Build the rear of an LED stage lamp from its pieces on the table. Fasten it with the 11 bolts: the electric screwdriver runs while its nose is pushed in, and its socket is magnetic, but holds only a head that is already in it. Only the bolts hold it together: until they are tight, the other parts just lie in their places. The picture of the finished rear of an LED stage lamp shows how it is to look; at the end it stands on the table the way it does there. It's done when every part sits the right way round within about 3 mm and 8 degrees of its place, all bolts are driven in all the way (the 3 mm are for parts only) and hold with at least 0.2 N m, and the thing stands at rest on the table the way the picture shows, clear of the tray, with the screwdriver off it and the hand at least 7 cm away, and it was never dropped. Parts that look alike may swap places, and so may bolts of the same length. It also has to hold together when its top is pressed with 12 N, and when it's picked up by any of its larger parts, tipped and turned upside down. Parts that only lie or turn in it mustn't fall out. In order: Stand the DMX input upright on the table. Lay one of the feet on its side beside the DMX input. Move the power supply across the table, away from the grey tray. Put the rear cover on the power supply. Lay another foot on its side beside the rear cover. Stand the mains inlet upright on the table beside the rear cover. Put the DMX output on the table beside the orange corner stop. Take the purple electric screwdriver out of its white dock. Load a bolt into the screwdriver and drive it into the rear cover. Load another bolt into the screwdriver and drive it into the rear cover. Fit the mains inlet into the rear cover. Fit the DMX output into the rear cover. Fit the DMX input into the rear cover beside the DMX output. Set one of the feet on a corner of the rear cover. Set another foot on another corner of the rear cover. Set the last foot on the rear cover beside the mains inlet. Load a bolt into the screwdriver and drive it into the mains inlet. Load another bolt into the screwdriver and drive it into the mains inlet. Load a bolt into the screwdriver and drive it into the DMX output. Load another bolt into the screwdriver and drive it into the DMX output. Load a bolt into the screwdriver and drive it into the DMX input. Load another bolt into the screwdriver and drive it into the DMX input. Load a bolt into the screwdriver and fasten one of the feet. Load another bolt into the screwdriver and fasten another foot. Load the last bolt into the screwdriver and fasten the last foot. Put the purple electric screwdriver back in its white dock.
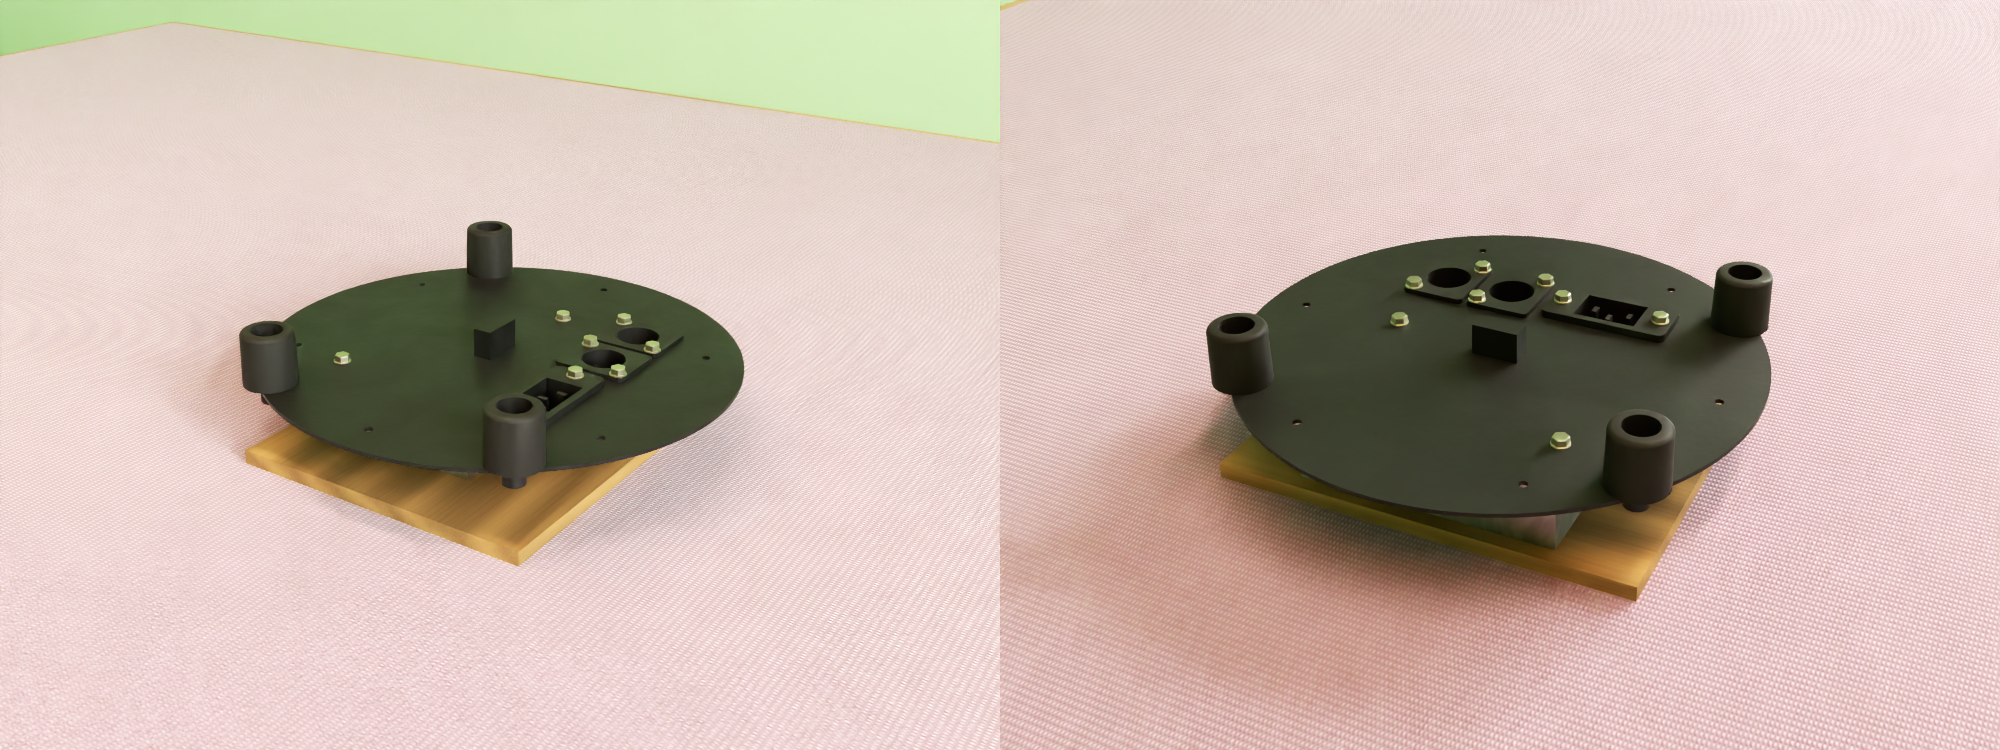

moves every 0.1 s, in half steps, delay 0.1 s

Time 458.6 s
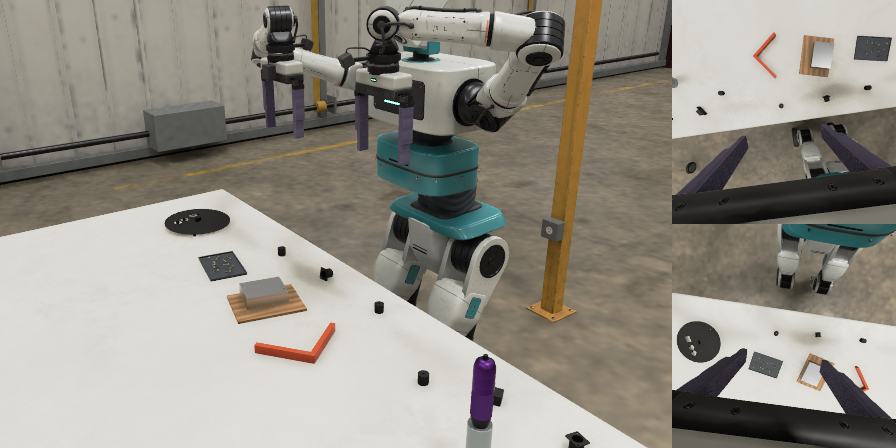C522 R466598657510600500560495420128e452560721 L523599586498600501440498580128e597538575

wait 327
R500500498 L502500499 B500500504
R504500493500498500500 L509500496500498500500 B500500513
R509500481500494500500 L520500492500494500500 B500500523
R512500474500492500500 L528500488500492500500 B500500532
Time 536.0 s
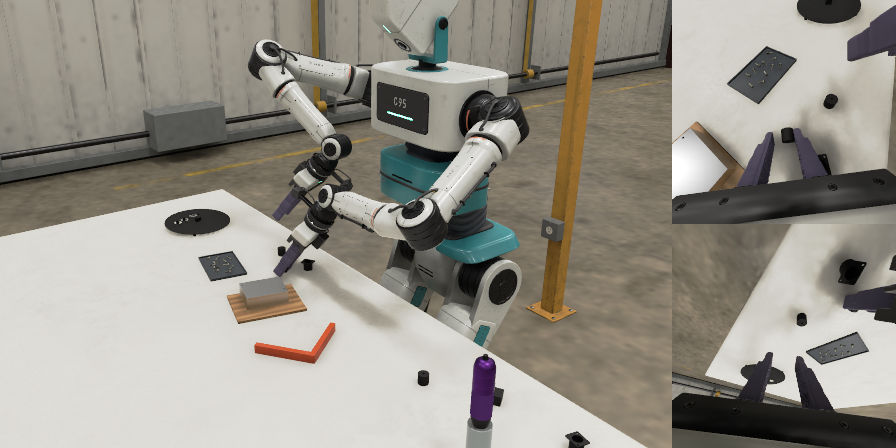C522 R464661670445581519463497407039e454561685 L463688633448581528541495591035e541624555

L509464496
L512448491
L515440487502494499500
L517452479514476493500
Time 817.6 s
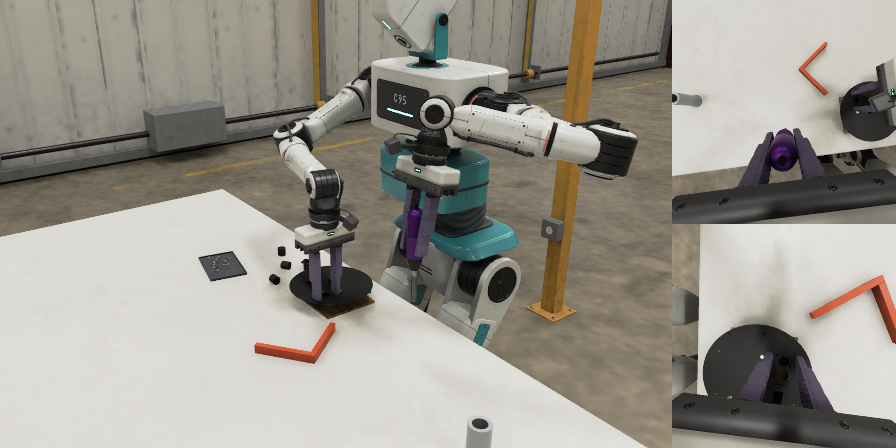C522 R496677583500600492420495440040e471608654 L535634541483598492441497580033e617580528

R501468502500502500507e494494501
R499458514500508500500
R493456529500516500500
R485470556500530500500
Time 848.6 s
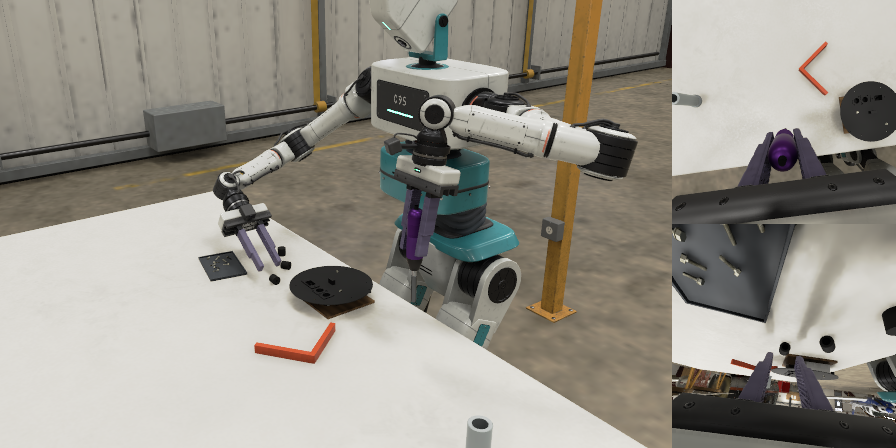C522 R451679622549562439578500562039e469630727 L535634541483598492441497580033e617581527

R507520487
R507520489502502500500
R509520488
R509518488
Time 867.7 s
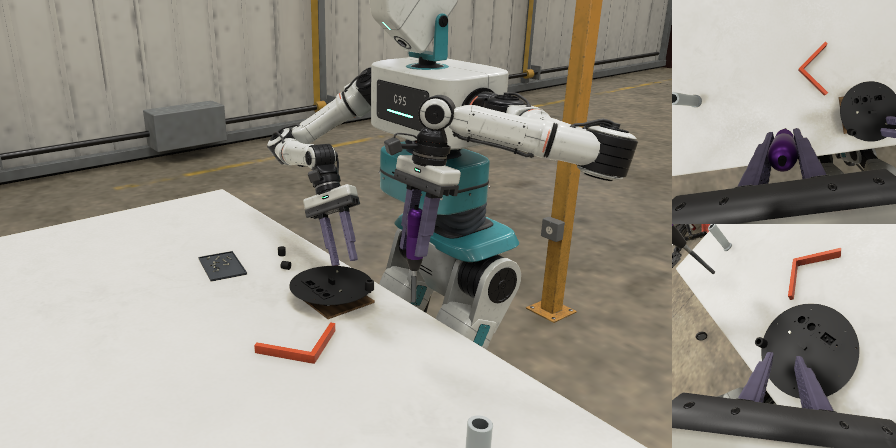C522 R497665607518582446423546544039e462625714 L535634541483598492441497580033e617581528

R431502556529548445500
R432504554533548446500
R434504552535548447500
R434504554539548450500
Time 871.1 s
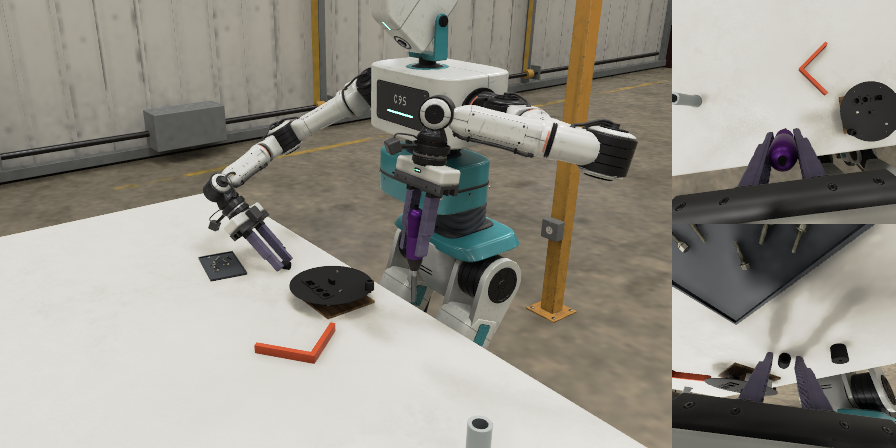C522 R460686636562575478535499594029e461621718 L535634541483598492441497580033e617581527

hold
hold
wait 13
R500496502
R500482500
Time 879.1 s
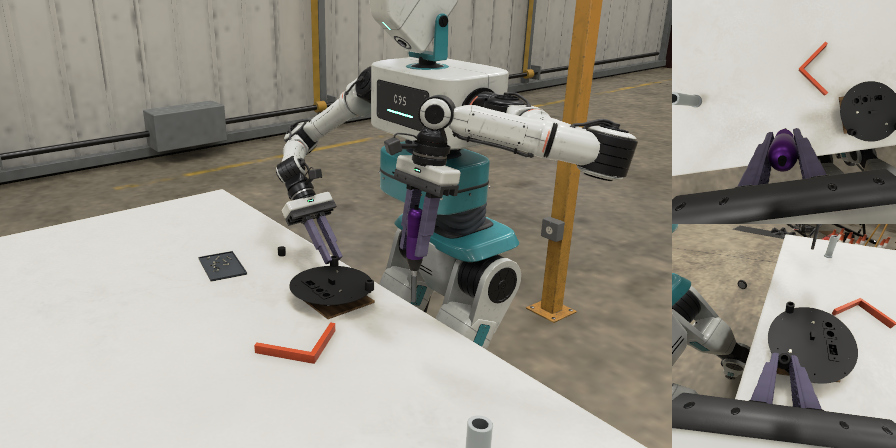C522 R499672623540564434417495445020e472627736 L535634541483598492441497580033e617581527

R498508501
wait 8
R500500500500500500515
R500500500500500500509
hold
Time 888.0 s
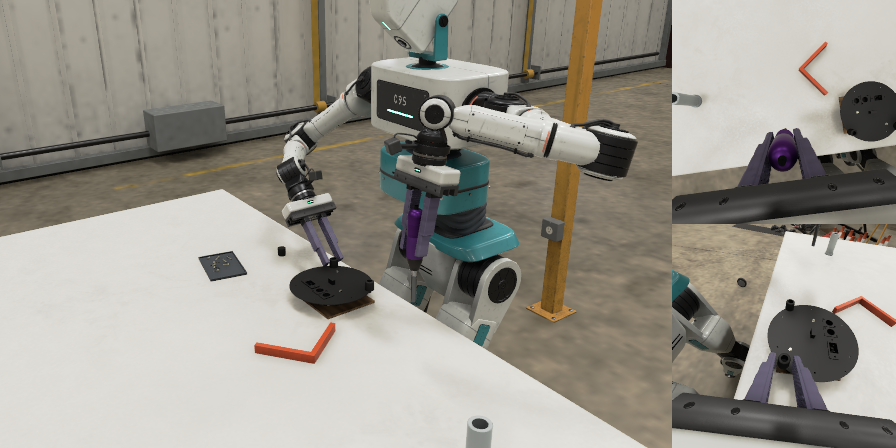C522 R499673623539564434417494445029e472627736 L535634541483598492441497580033e617581527

R493478511500500500509
R482468523499498498500
R470466532497494497500
R457480543495488495500
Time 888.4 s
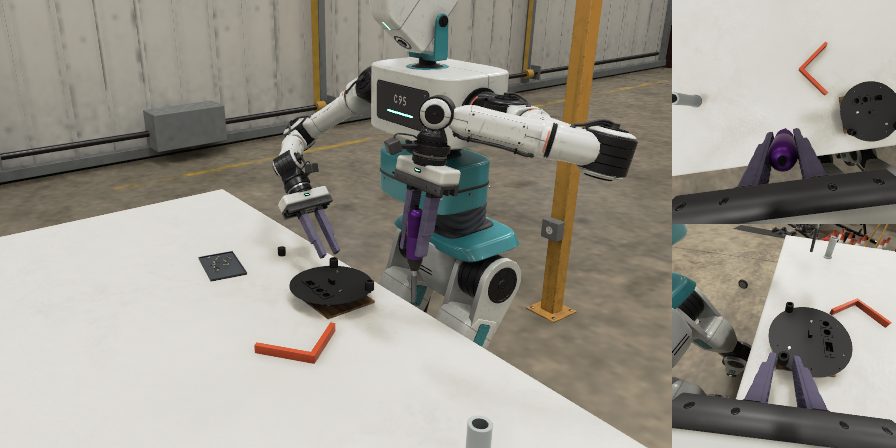C522 R493666629542563434418494442038e471623740 L535634541483598492441497580033e617581527

R448496554494482492500
R441506560492480490500
R436508561491480488500
R436508561488482489500
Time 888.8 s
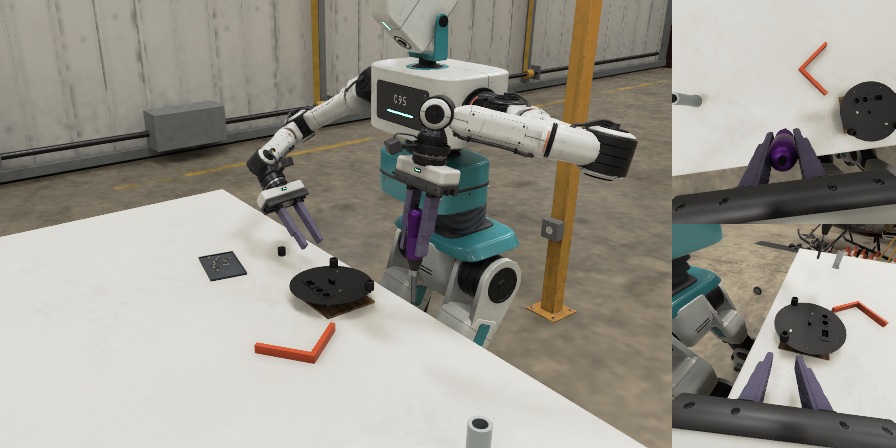C522 R481667641554556437426497433038e471619744 L535634541483598492441497580033e617581528

R437508559488482489500
R439510559490480489500
R436508561490480491500
R438510561490482491500
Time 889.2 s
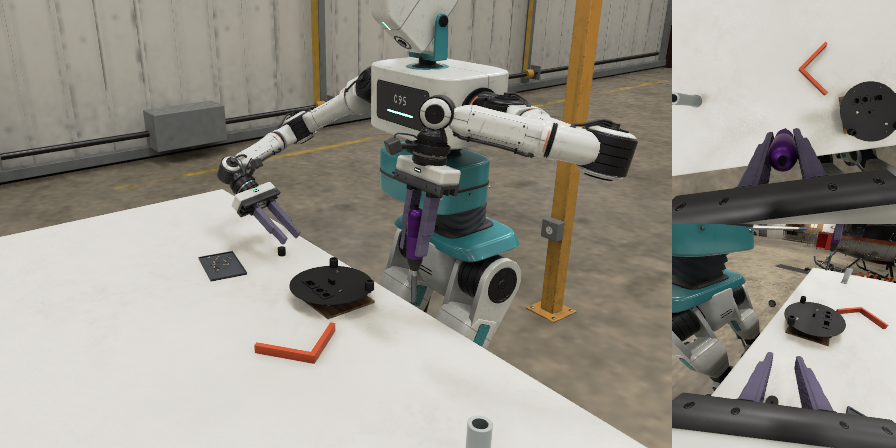C522 R466669656567545441436495423038e470620740 L535634541483598492441497580033e617581528

R443510558490482489500
R459518542492484492500
R480526522
R498530508500496500500
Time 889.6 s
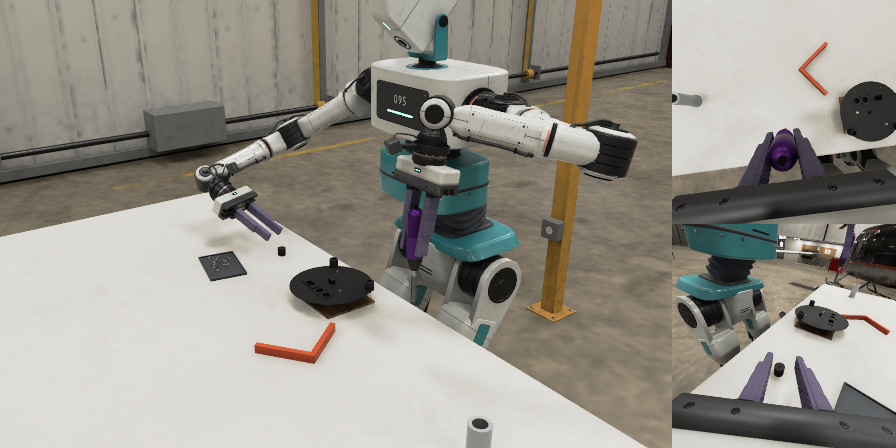C522 R456672665575536445443493418038e466623731 L535634541483598492441497580033e617581527

R504526499
R505518497
hold
hold
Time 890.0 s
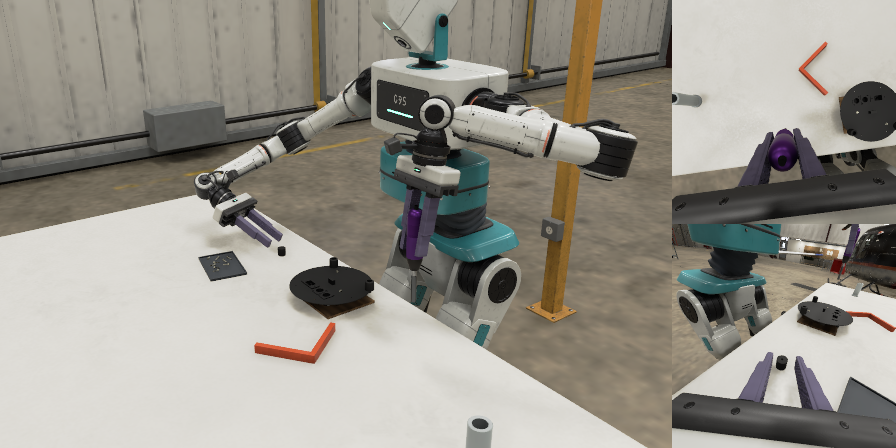C522 R457676665576536445444493418038e466624729 L535634541483598492441497580033e617581527

hold
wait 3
R500502500
R505506497
R512512495
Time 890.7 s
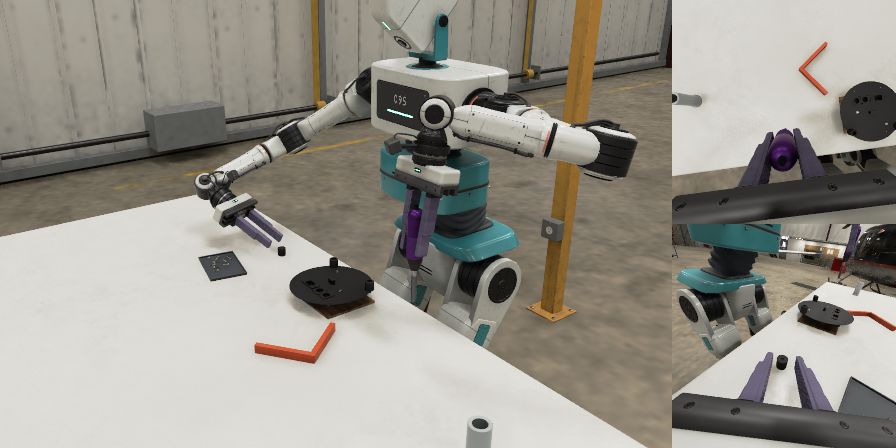C522 R457677665575537446444493418038e466625729 L535634541483598492441497580033e617581527

R514516493
R514518493
R514518491500500498500
R514516491
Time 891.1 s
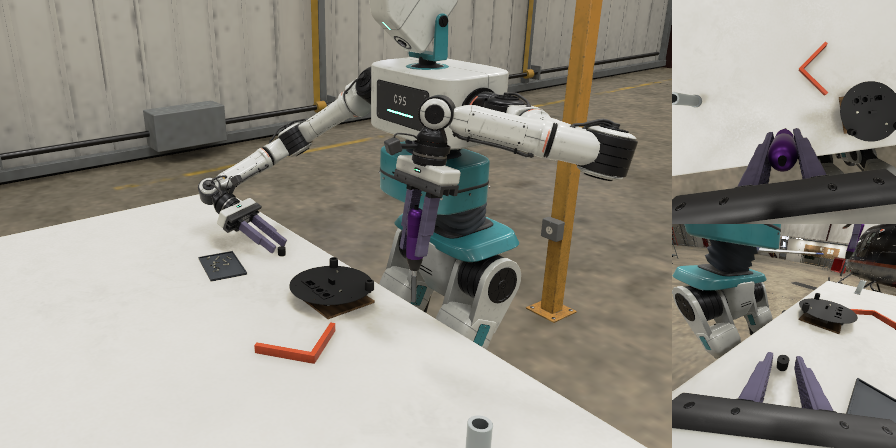C522 R460681663576536446444494417038e468627729 L535634541483598492441497580033e617581527

R509510496
R504504499
hold
hold
R500500500500500500462
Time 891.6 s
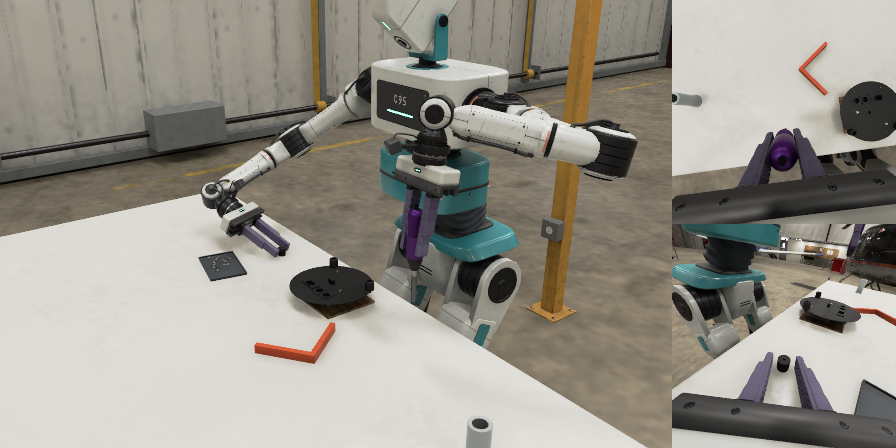C522 R462682662576536446444494418038e468627729 L535634541483598492441497580033e617581527

hold
hold
hold
hold
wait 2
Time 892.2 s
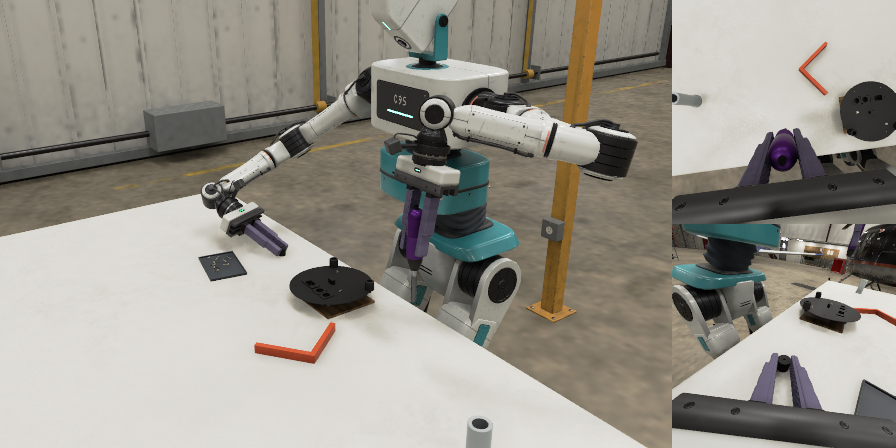C522 R462682662576536446444494418021e468627729 L535634541483598492441497580033e617581527

hold
R500500502
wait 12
R500496500
R498482500
R498468501504500501500
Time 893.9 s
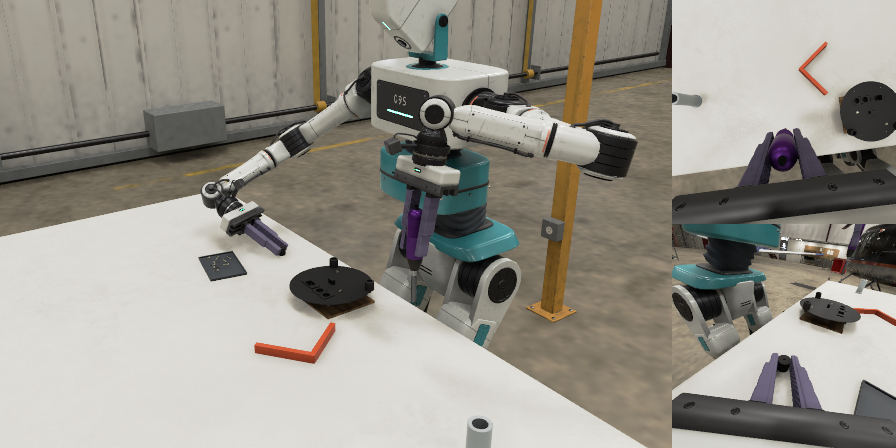C522 R461679662576537446444494418021e468627729 L535634541483598492441497580033e617581527

R500470498519502507500
R506480493537504511500
R509494490550506516500
R507504489559510520500
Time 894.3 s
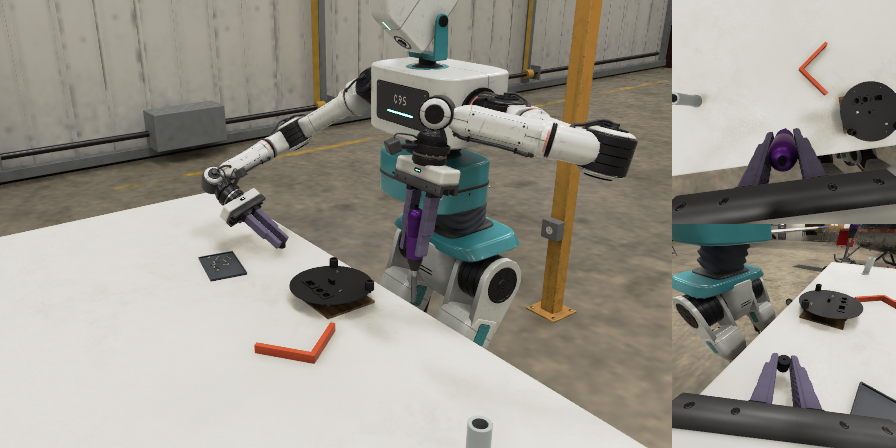C522 R463675660569559458440514421021e466621734 L535634541483598492441497580033e617581527

R505508489562514525500
R505506489559518528500
R505504489557522530500
R505504489556522534500
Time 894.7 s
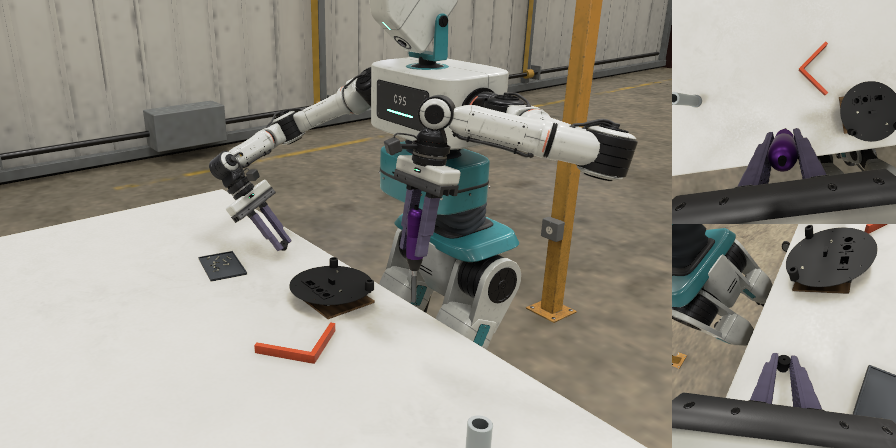C522 R465676655548586484425531442021e461616729 L535634541483598491441497580033e616581527

R502502490553524537500
R502500490550526541500
R502500490547526544500
R501498488543526545500e477478416
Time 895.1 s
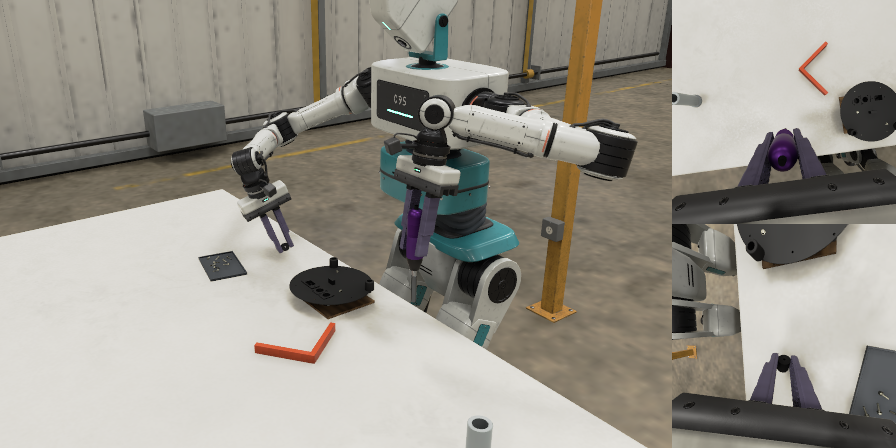C522 R467678652522597510409524465021e457616715 L535634541483598491441497580033e616581527

R500498490540528548500e474458412
R497502493536526550500e482458410
R499510494523516534500e492470430
R502520492508508516500e498482456
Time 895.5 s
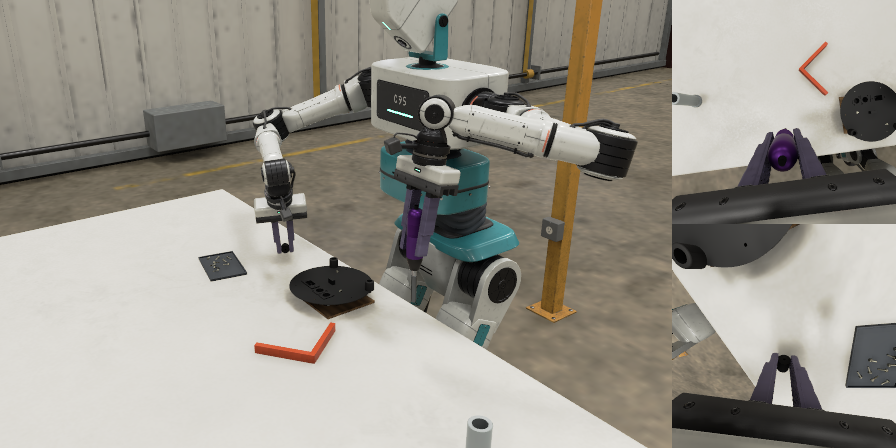C522 R467680648492594533401498484021e453608696 L535634541483598491441497580033e616581527

R503524495
R503522497500502500500e498496489
R502518499
R500508500e497490493
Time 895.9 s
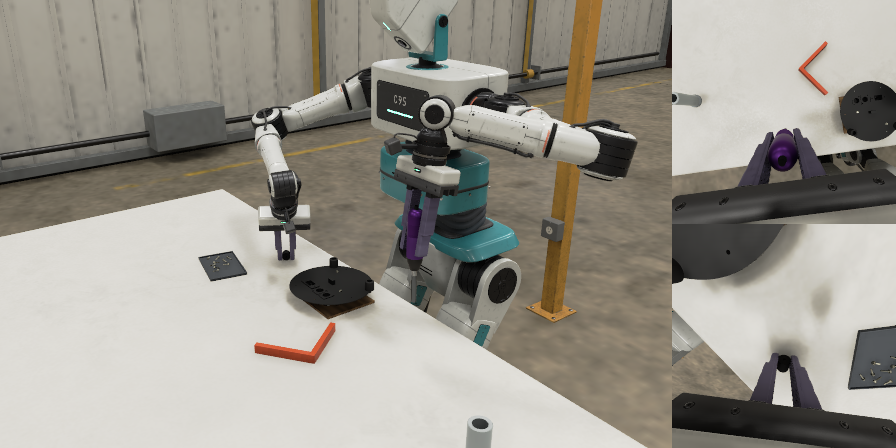C522 R467685647491593535401495486021e453607693 L535634541483598492441497580033e616581527

R502504500
R502500500500500500515
R500500500500500500514
R500500500
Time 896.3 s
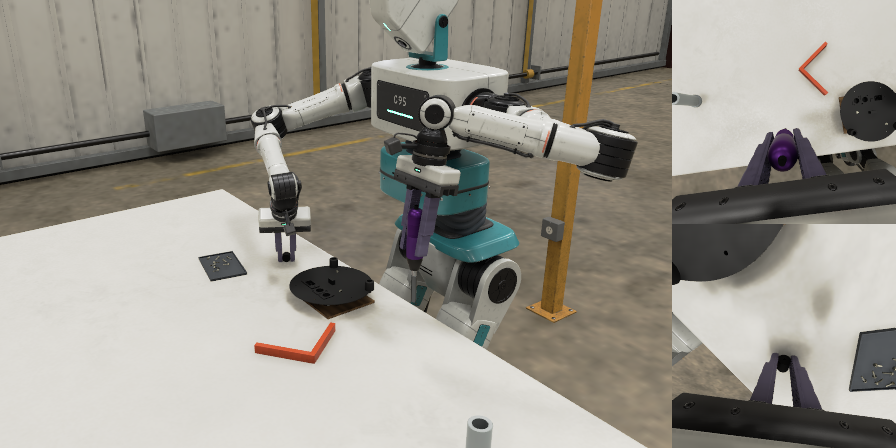C522 R468686647491593535401495486036e453605692 L535634541483598492441497580033e616581527

hold
hold
hold
hold
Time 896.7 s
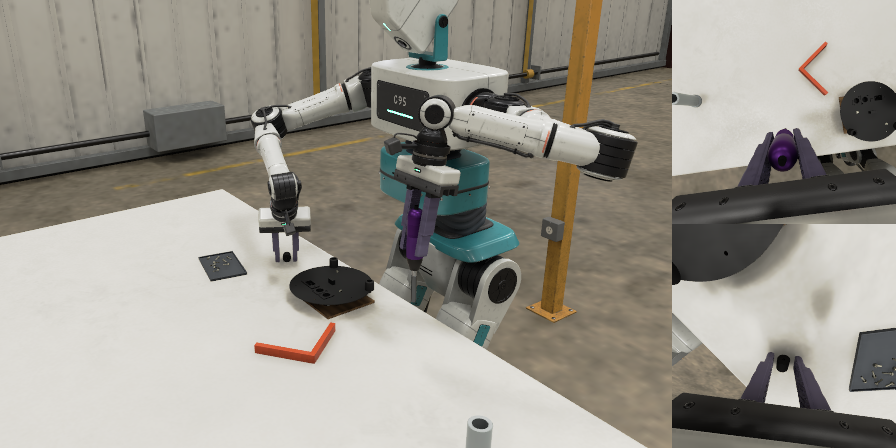C522 R468686647491593534401496486035e453605693 L535634541483598492441497580033e616581527

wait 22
R500498500
R501486496
R500472492500500500503
R499464494495508505500
R499462496489522510500
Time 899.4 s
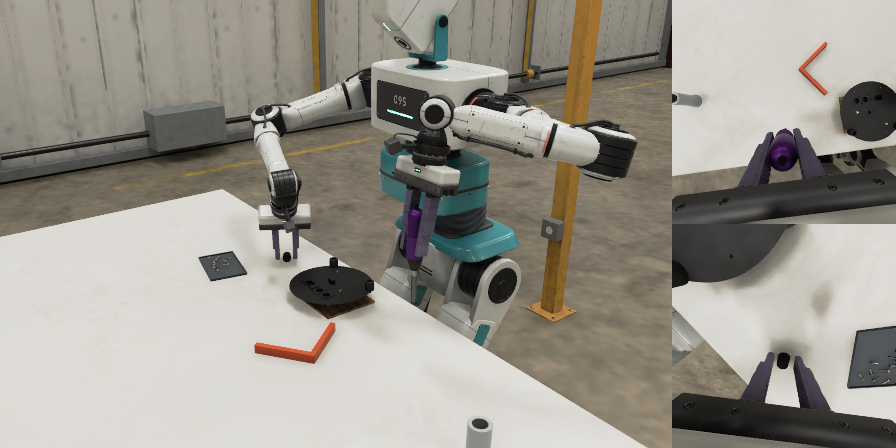C522 R468680646490594533401494489038e452603693 L535634541483598492441497580033e616581527

R500474500482542514500
R500488502474558516500
R501498506472566516500
R501498506472568516500
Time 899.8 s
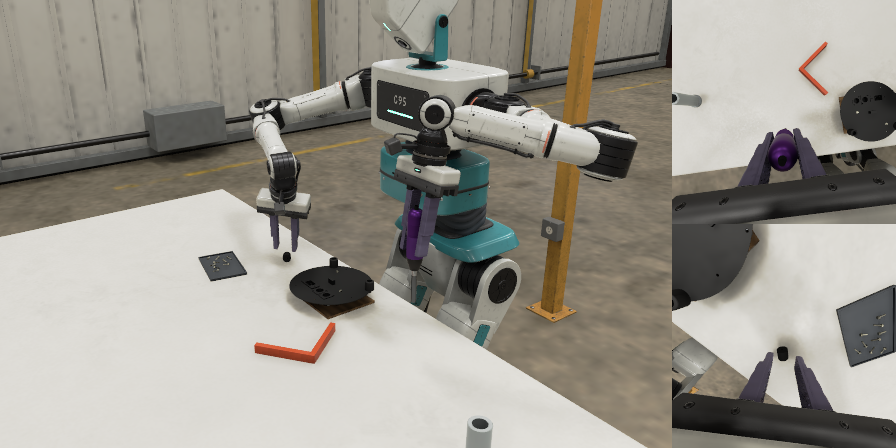C522 R466677645490597520406484531038e451602705 L535634541483598492441497580033e617581527

R501498506471570512500
R499498506470570507500
R500496508472570504500
R500496508473570500500
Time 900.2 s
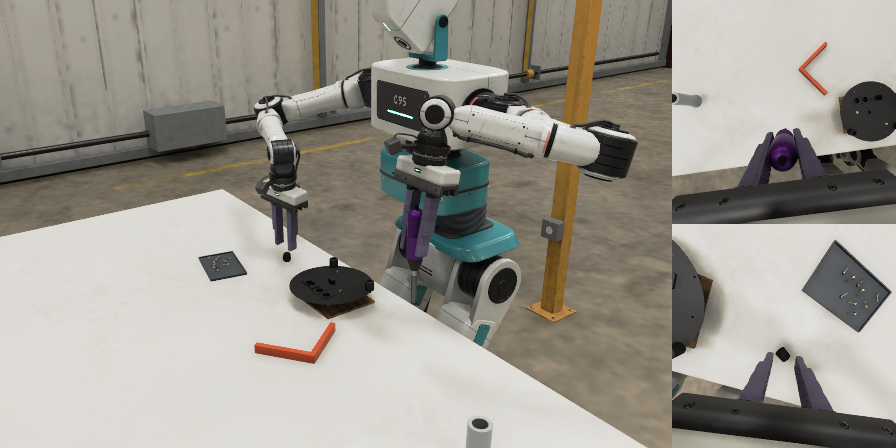C522 R464675646489599505433489573038e454603722 L535634541483598492441497580033e617581527

R498496508472570495500
R500494508471570491500e527490576
R500494508472570489500 Le502494500
R500496508473570485500
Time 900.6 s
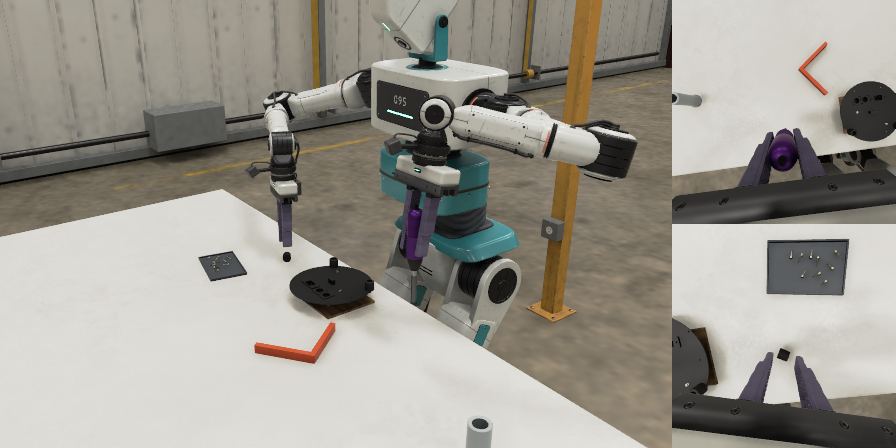C522 R462673649492599487488512599038e460601739 L535634541483598492441497580033e617581527

R501496506474568481500
R503494507474566478500
R500492508473566473500
R500494508474564471500
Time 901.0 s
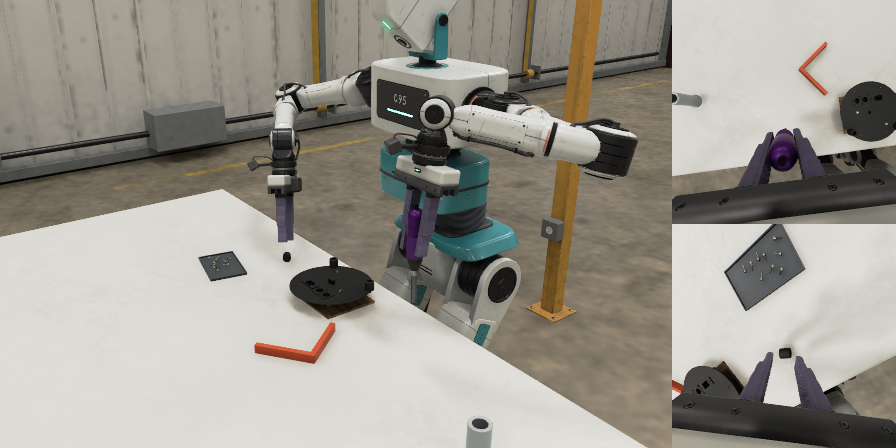C522 R460672653497595470541528586038e469597753 L535634541483598492441497580033e617580528

R500494508475562467500
R501494506474562463500
R499494504474560461500
R501494504475556457500
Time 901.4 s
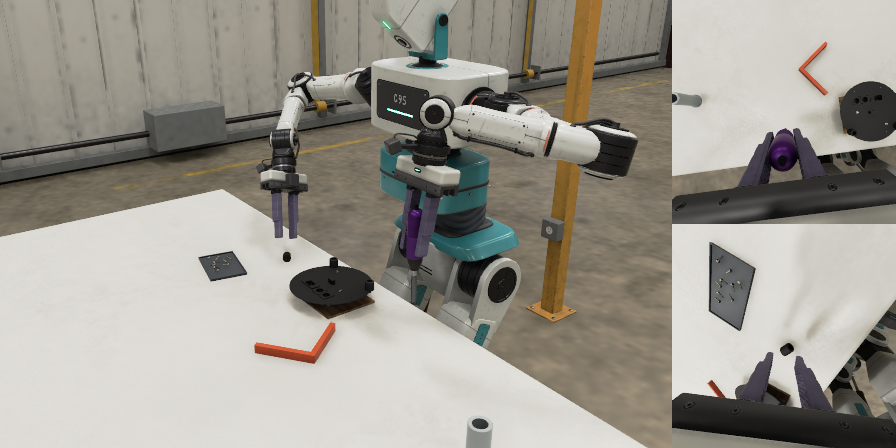C522 R460672656503589454579526555038e477591762 L535634541483598492441497580033e617580528

R501494504476554455500
R500498502476552455500
R500508502483534467500
R497520505493514486500
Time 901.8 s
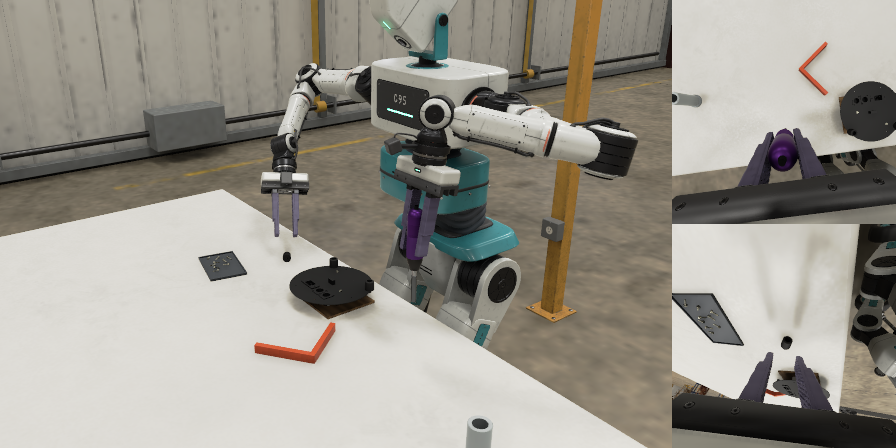C522 R460673659509576436599501514038e481588765 L535634541483598492441497580033e617580528

R500526500497504495500
R503524495
R503514495
hold
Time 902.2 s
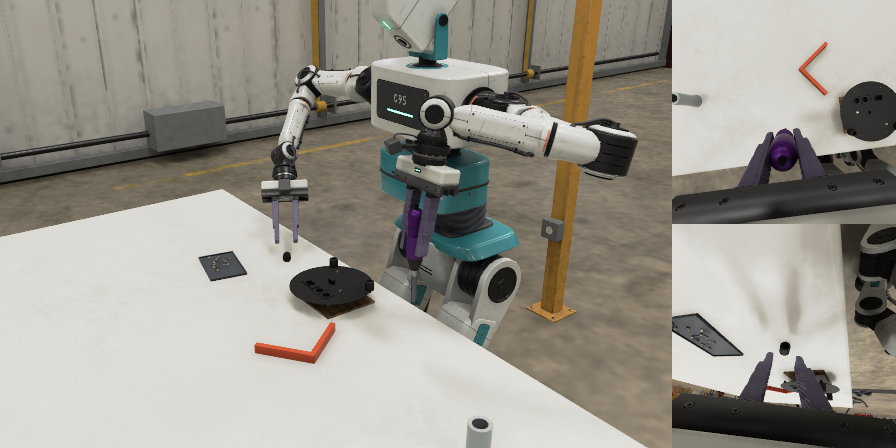C522 R460678658509575434599499512038e479591764 L535634541483598492441497580033e617580528

hold
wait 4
R500502500
R499510496
R500520490
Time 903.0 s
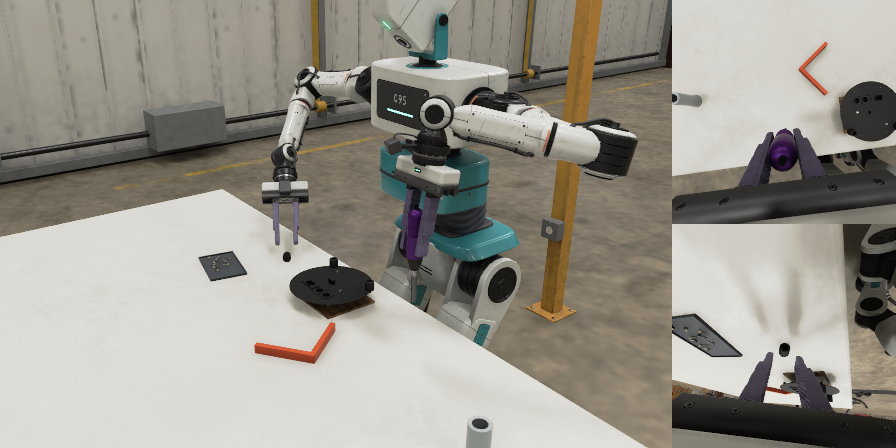C522 R460678658509575435599499512038e479591764 L535634541483598492441497580033e617580528

R501522486
R501522488
R501522488502498500500
R501522488
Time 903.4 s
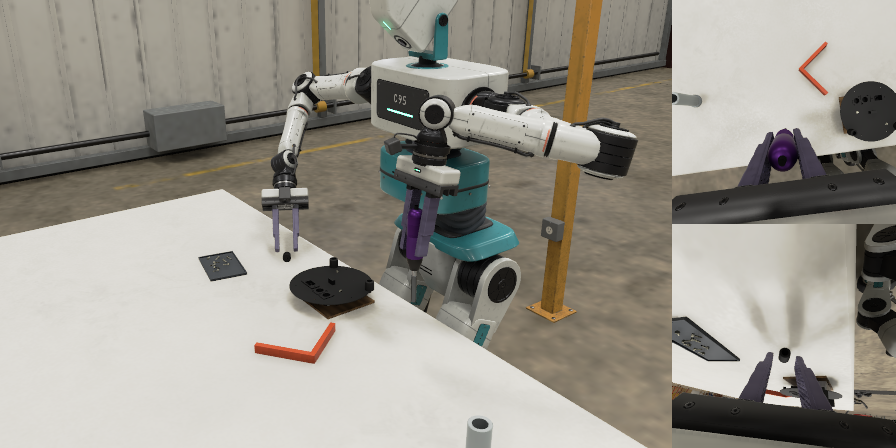C522 R460683655509575435599499513038e477596761 L535634541483598492441497580033e617580528

R500514492
hold
hold
hold
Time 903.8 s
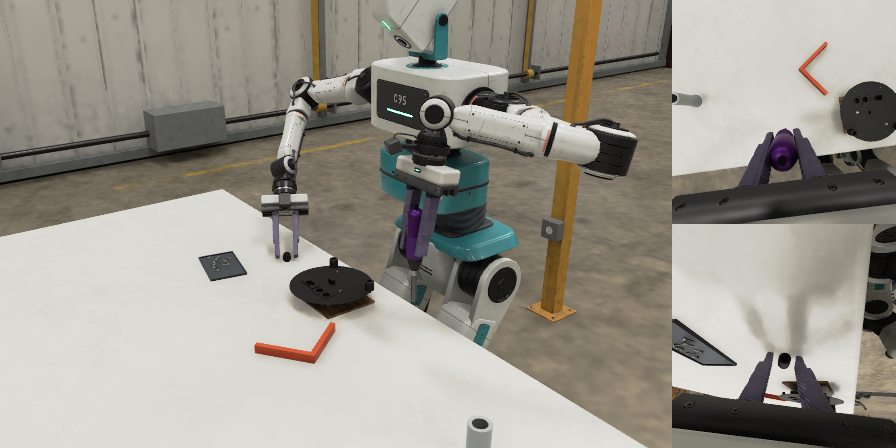C522 R460686654510576435599499513038e476598760 L535634541483598492441497580033e617580528

R500500500500500500462
hold
hold
hold
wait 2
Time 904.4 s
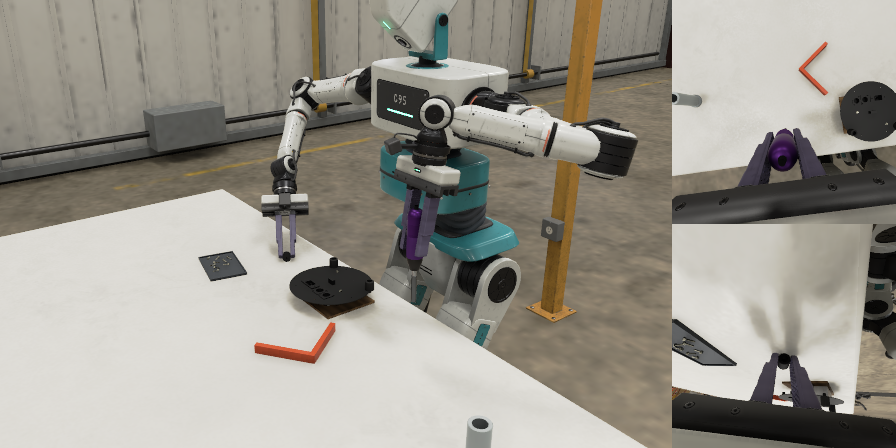C522 R460686654510576435599499513021e476598760 L535634541483598492441497580033e617580528

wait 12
R500492500
R500476502
R500464498499494506500
R502464484497480522500
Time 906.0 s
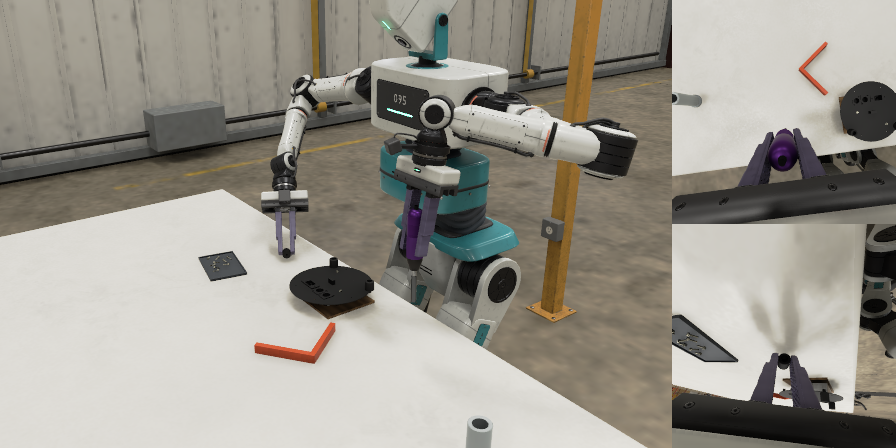C522 R460680653509576435598503517021e477595761 L535634541483598492441497580033e617580528

R503472470498464536500
R507484463497452549500
R505490460495446554500
R505492460495444556500e479516476
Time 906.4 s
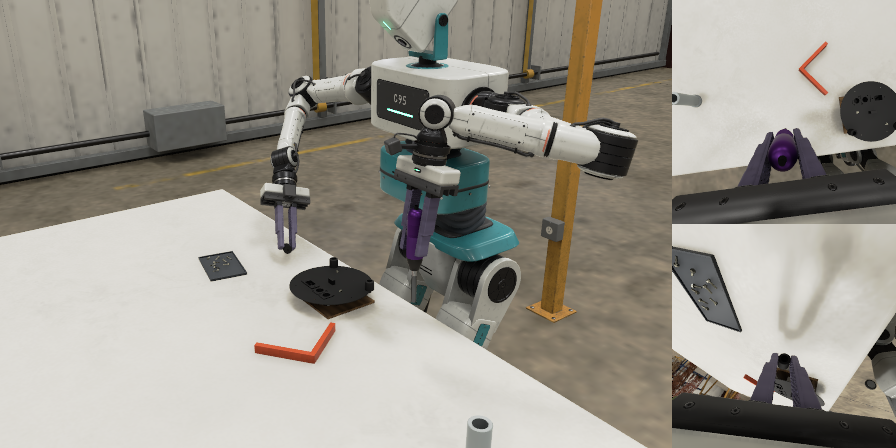C522 R461675645505576436582534547021e474598758 L535634541483598492441497580033e617580527

R505492460496444559500
R508490459496444559500
R510490459495444556500
R510492459495444556500
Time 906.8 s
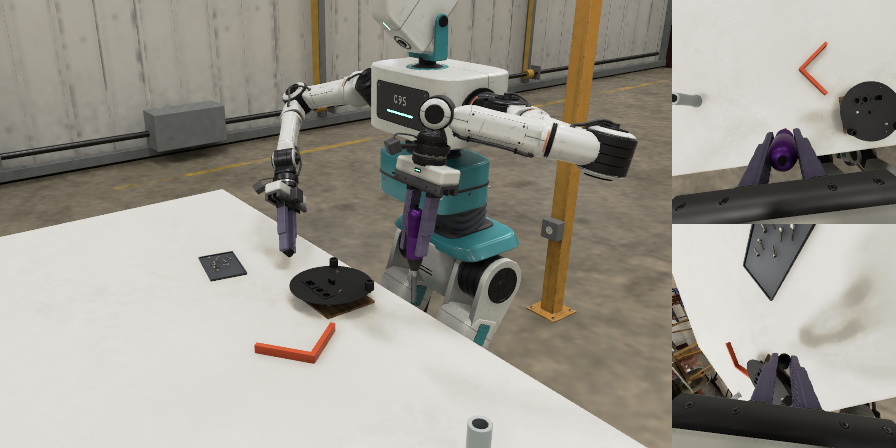C522 R463672634500575434532562571021e469602752 L535634541483598492441497580033e617581527

R507492461495444556500
R508492459495444556500
R508490457494444558500e474504463
R506490458494444558500
